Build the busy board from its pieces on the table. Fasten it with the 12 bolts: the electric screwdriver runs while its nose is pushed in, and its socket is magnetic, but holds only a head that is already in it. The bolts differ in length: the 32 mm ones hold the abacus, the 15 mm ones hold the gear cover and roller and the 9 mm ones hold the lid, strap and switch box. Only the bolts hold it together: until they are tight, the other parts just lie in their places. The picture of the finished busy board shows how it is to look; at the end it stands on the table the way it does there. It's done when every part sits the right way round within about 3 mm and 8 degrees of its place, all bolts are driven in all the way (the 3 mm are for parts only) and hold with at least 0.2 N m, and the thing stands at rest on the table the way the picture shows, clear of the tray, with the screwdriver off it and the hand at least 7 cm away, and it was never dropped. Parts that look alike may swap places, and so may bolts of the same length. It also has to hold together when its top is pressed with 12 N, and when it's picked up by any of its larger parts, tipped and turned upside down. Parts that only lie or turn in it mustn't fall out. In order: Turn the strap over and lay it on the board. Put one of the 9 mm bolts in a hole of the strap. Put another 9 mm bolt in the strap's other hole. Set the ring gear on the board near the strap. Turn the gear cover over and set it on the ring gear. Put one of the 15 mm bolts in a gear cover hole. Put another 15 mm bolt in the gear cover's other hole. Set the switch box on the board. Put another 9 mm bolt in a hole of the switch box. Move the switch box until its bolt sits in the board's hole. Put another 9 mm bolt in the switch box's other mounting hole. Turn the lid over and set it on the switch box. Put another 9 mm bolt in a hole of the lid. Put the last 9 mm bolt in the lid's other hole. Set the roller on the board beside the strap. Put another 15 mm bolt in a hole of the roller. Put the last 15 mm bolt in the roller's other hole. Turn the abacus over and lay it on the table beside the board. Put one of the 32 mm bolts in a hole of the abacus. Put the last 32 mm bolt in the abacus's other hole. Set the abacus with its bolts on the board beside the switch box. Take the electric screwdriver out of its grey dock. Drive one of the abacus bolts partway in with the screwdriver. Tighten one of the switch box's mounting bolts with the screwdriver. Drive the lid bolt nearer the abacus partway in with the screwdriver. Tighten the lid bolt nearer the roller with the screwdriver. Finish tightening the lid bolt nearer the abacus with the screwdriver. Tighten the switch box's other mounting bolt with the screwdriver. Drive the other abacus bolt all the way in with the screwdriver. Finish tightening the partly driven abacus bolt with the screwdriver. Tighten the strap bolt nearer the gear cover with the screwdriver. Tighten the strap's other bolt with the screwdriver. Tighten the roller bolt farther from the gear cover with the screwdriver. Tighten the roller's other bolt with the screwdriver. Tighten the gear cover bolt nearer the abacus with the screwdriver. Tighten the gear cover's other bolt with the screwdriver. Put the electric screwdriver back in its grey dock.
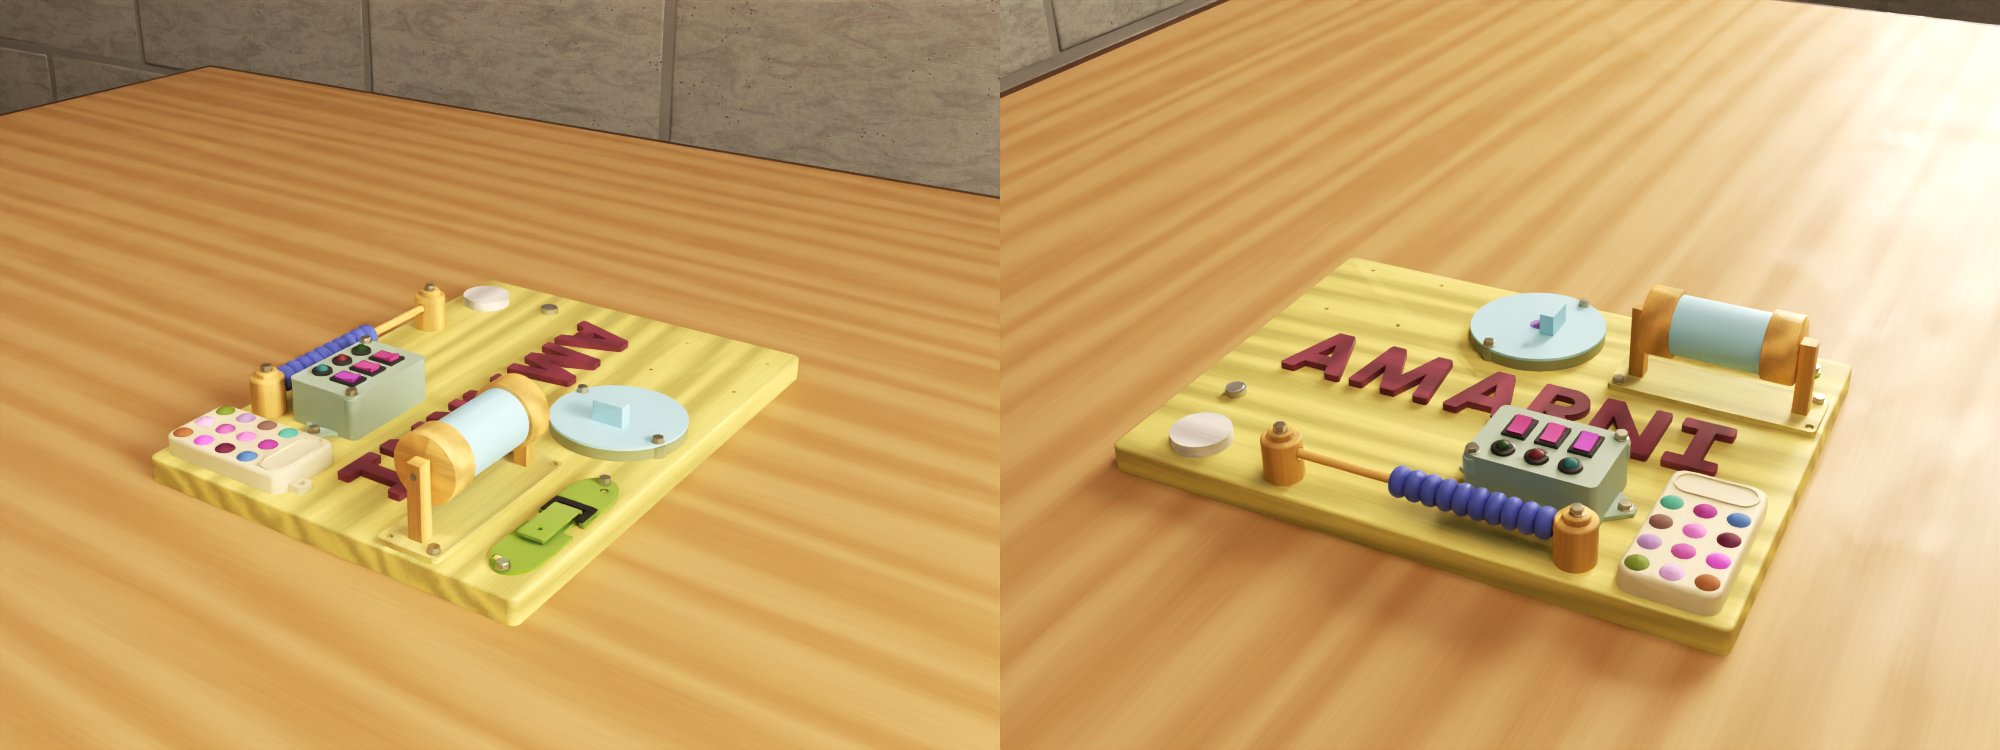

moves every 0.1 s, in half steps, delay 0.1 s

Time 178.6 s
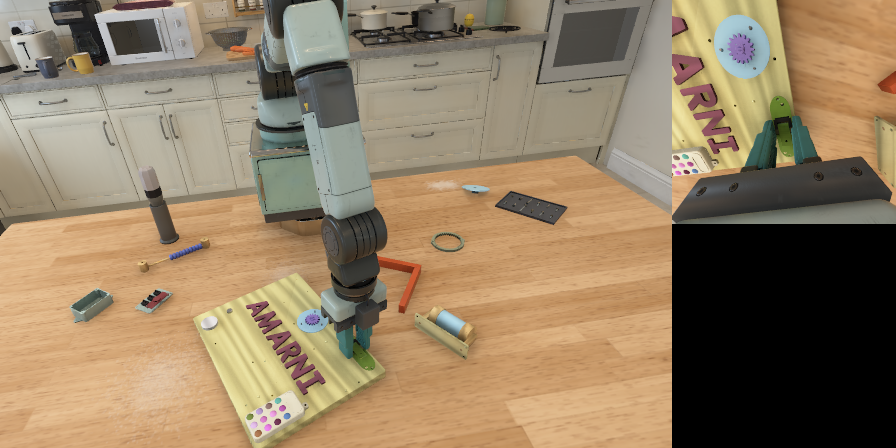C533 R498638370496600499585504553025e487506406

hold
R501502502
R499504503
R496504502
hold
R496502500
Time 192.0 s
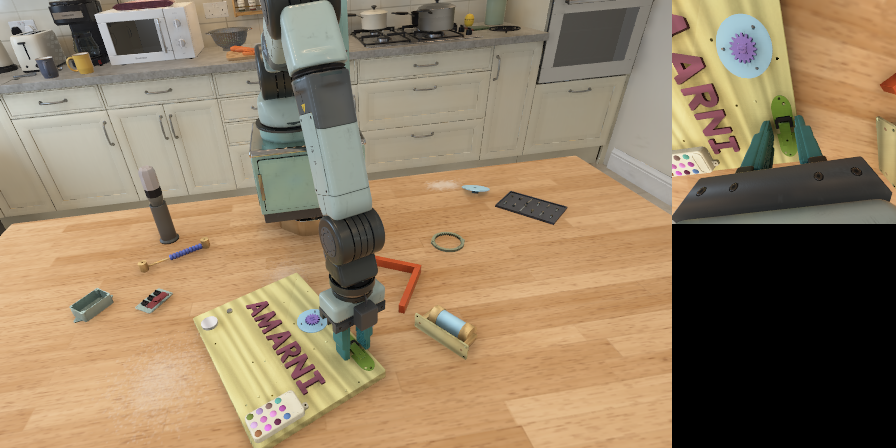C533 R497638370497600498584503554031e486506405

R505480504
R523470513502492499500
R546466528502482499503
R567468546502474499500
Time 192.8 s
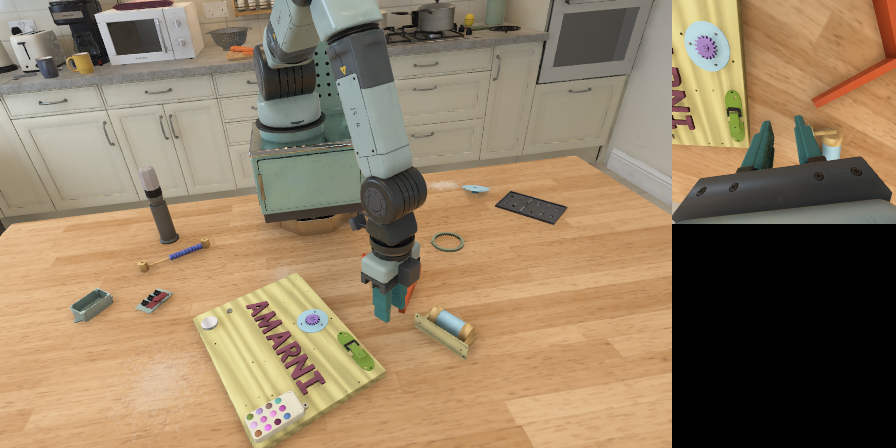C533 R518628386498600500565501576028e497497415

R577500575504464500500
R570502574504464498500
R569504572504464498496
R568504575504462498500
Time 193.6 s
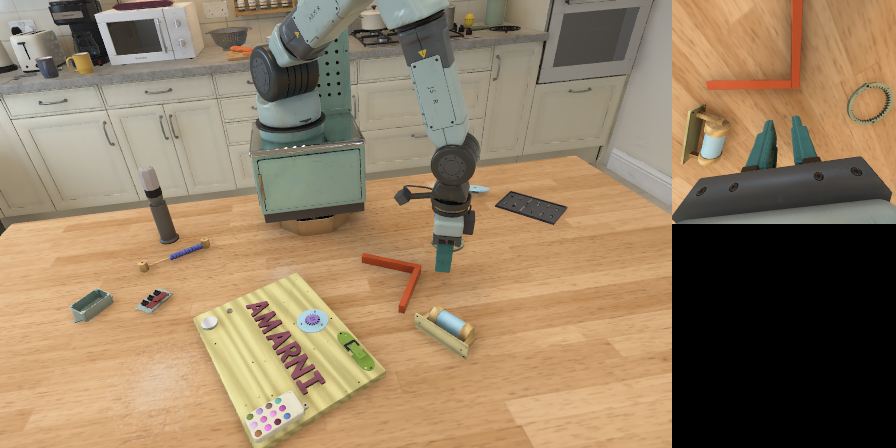C533 R547630417498600504517497598024e518496427

R564506579504462500503
R564504579504460500500
R565504577504462498500
R565504581504462498496
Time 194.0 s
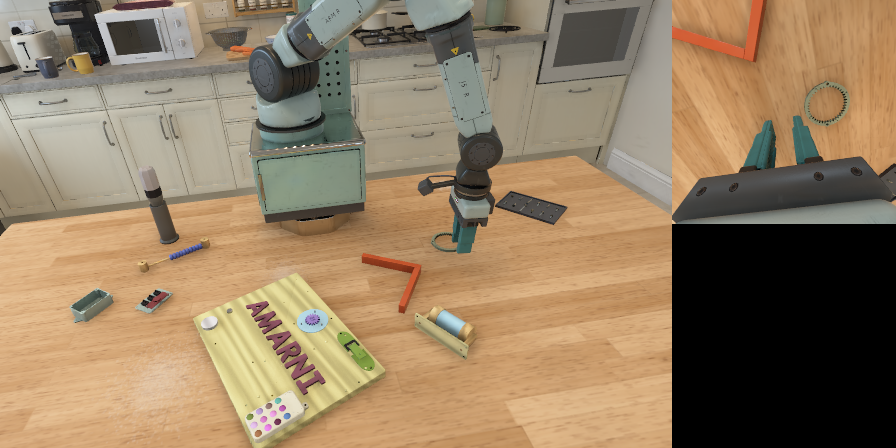C533 R561631434497600506489494599027e527499435

R566506583504464500500
R568506586503464501500
R568506586503464501500e541526535
R568506586504466498500
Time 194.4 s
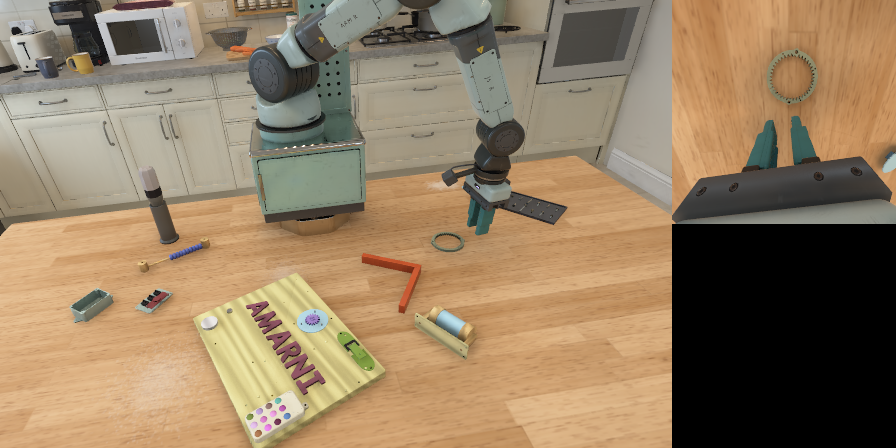C533 R575632452495600507463492593023e536503442

R567506580504470498500
R570504586503468501500
R567504585503470501500
R567502585503470501500
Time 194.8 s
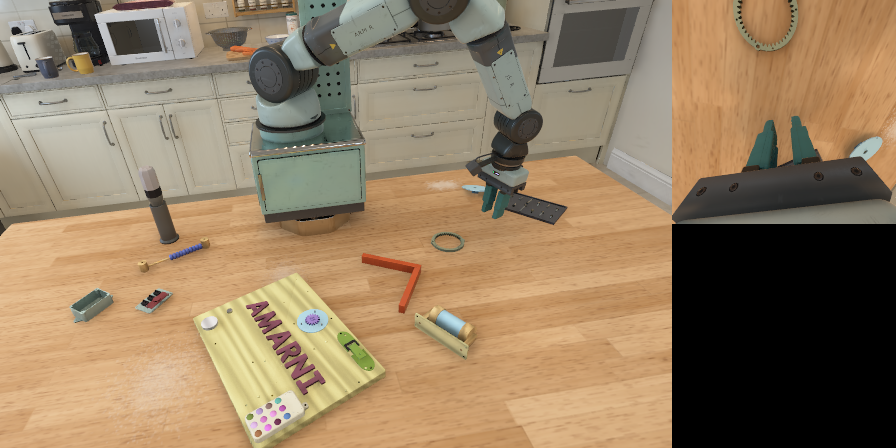C533 R589633469493599508444490582023e544510450

R562502580502472499500
R554502573502476499500
R547506564502480499500
R537506549502486499500
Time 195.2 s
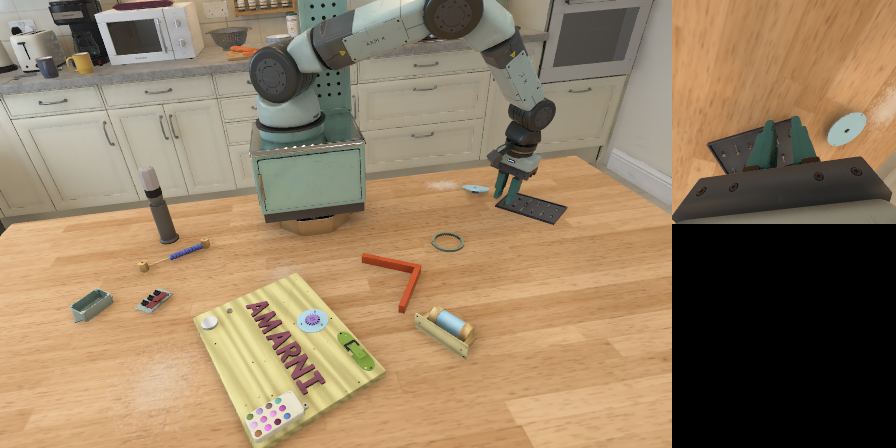C533 R600634484492599508430489570023e551518459

R523506531502492499500
R511504517500496500500
R504502507500498500500
hold
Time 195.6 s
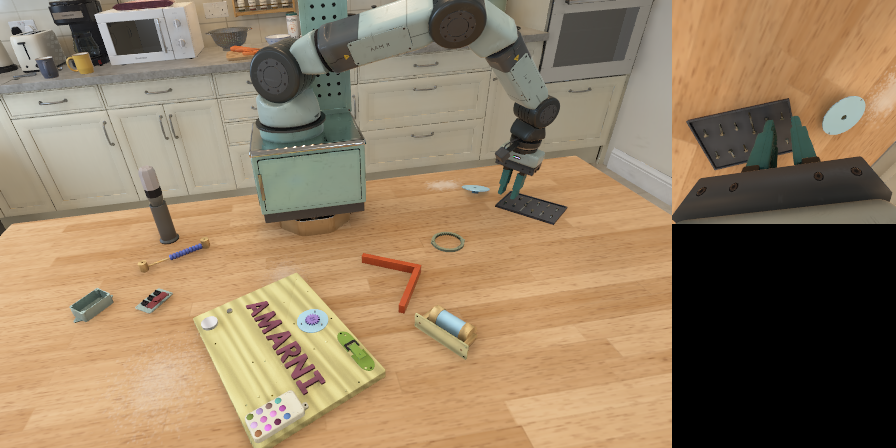C533 R603634489491599508427488567023e553521462

hold
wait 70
R500500500500500500492
R499508498500506500500
R496518497500510500489
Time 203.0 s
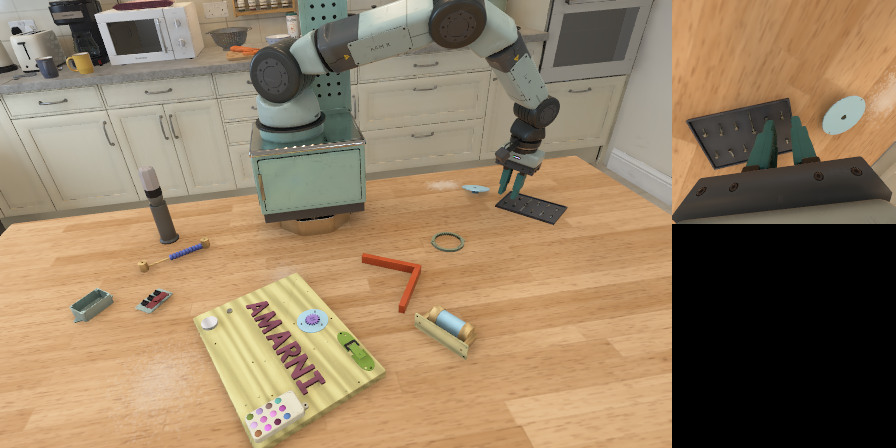C533 R603634488491599508427488568023e553521462

R497524499498510501500
R498522501498508501500
R500518500
R499514498
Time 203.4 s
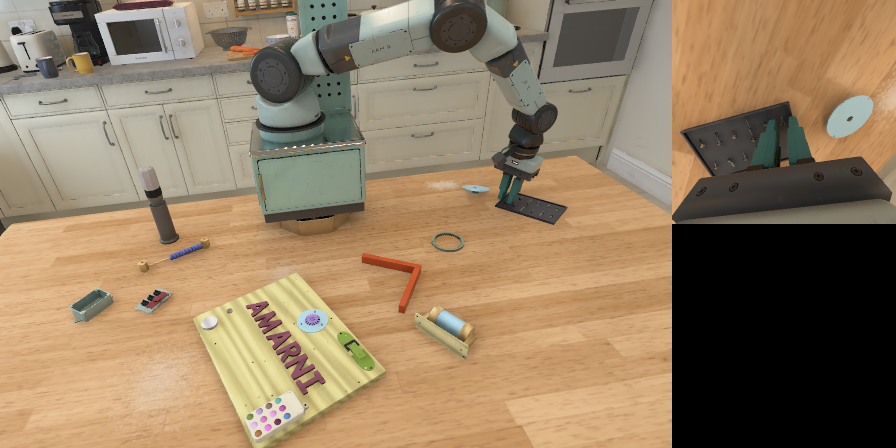C533 R603639488491599508432489573012e554524463

R500508500
hold
R500502500500500500488
hold
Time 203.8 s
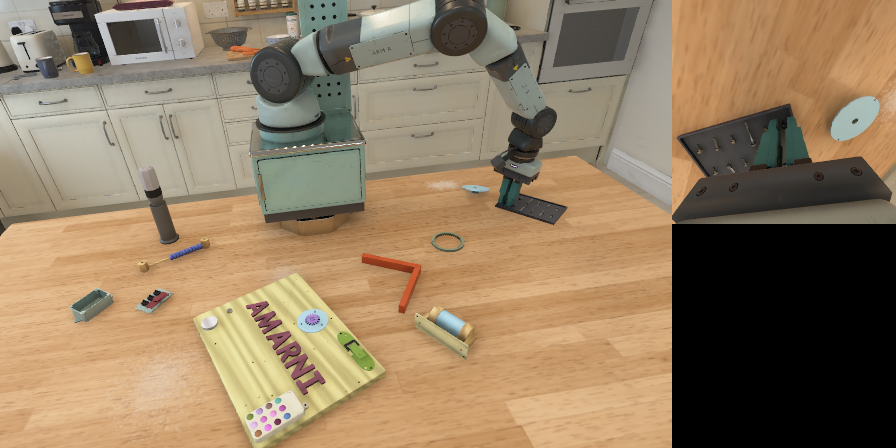C533 R603640488491599508432488573007e554524463

hold
R499502498500500500500
hold
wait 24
R497492499
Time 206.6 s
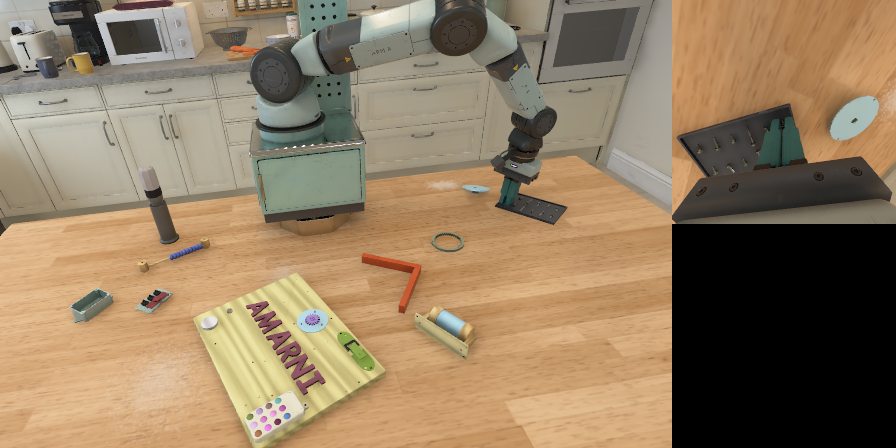C533 R603640488491599508432488573006e554524462

R495480498
R483472480500502500500
R466474457500506500500
R449482437499508498500
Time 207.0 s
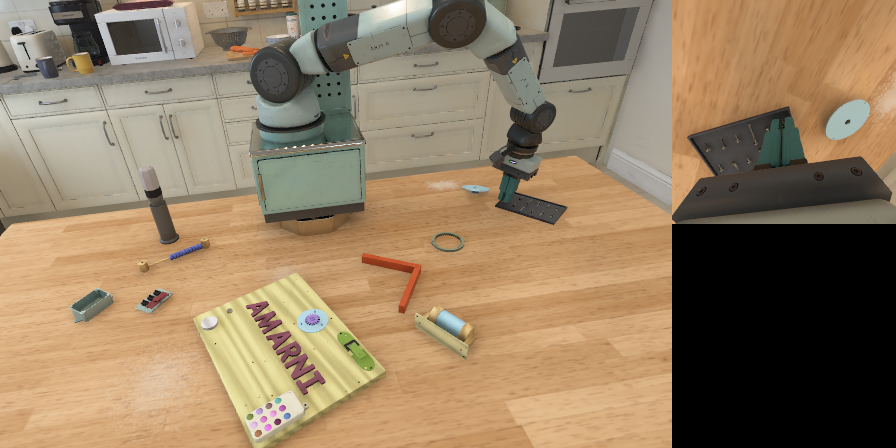C533 R599636484492599508433489574006e551518459

R437488427501508497500
R431492421501508497500
R432496418500510500500
R433496415500512500500
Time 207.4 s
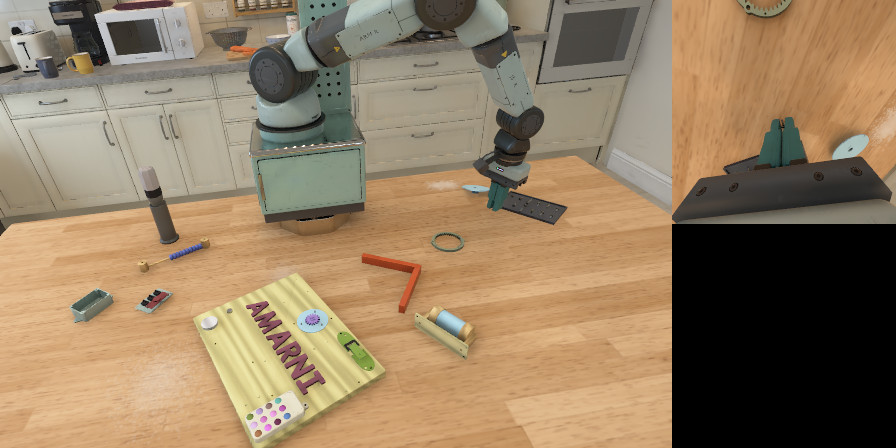C533 R586634468494599508438490578006e543509449

R432494414499512498500
R431492416499510498500
R433492420497510499500
R432496418497512499500
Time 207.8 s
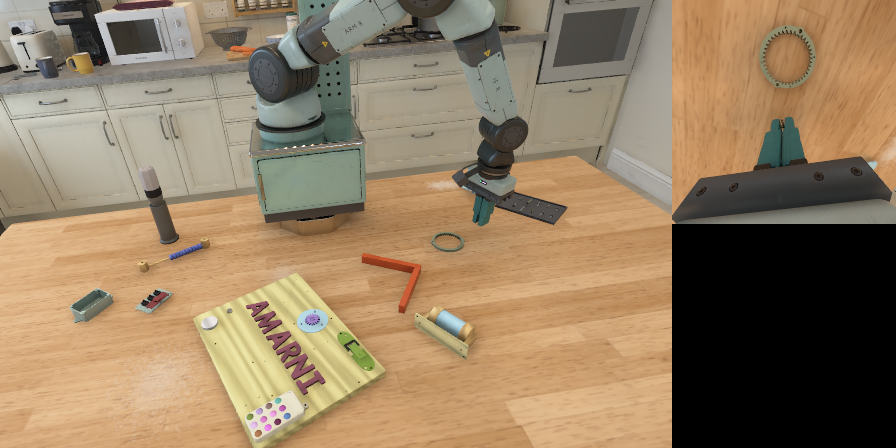C533 R572632451496600508444491583006e534503439

R432500418497514499500
R432500418499514498500
R427498416499514498500
R425498422499514498500
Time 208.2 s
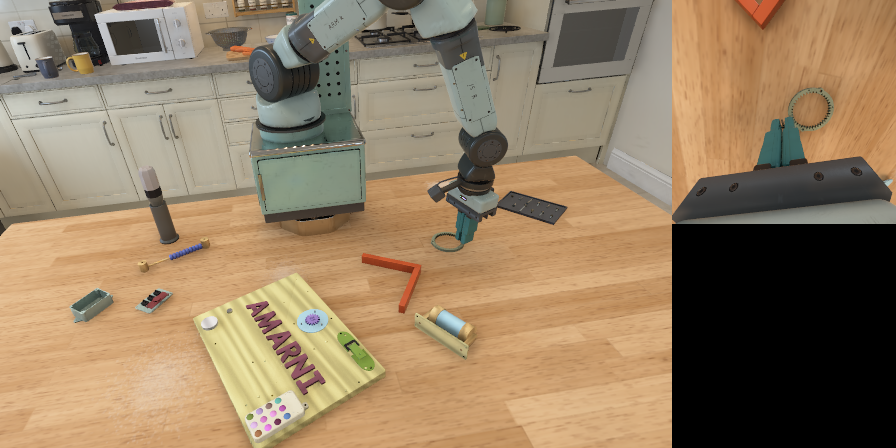C533 R558632434498600507453493588006e523500429

R427496425497514499500
R427496425497514499500
R425498426497514499500
R421498431497514499500
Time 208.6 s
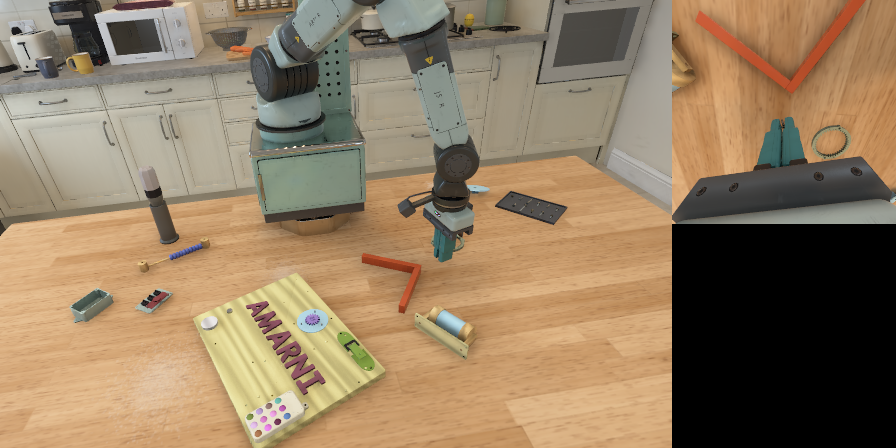C533 R542632418500600506462494592006e511498421

R417498440497514499500
R408496449497514499500
R404496462498514501500
R395500471496514502500
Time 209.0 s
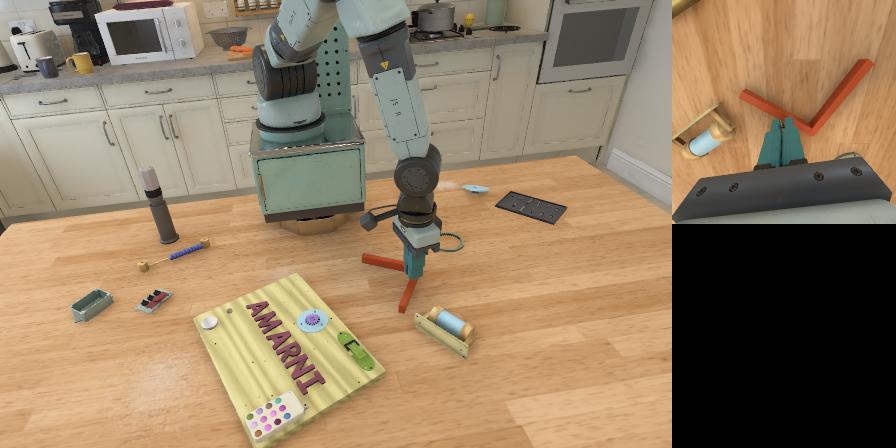C533 R524631408501600504471496596006e499495416

R394504479496514502500
R395504485498514501500
R401502493498514501500
R397502502497516499500
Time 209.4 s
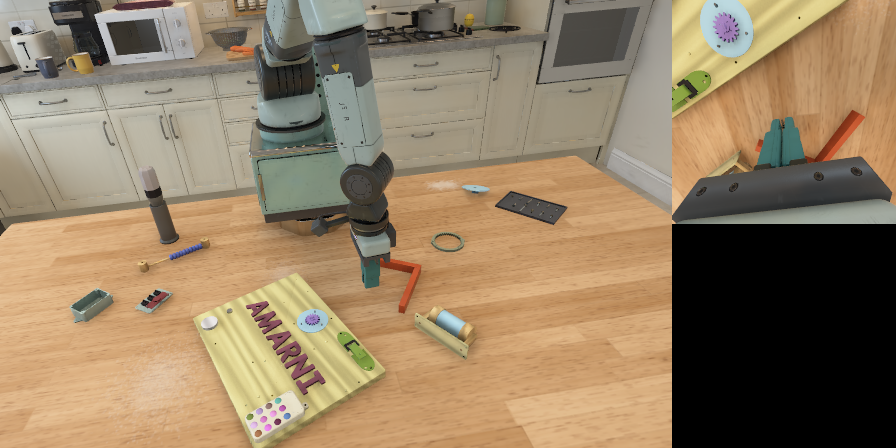C533 R502632404501600502481498598006e489493414

R398504513498516501500
R401506518498516501500
R405508520496516502500
R418512520496512502500
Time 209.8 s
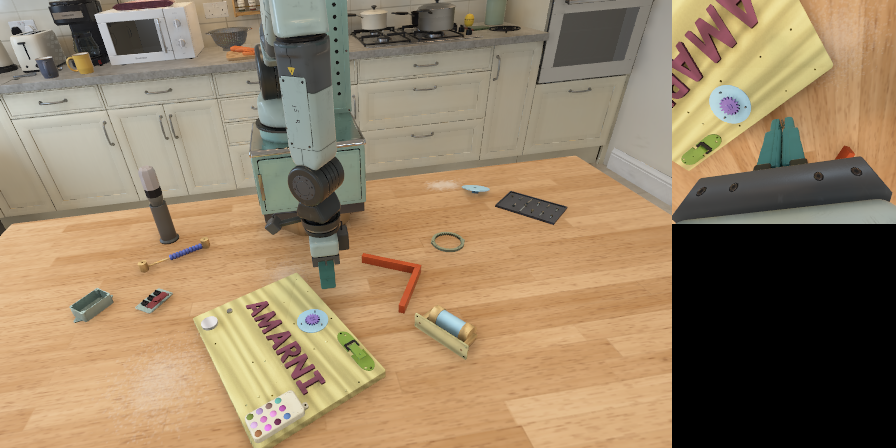C533 R481633408501600500493500600006e483493413

R439516518499508503500
R464520514501506502500
R484522508500504500515
R499514503500500500508
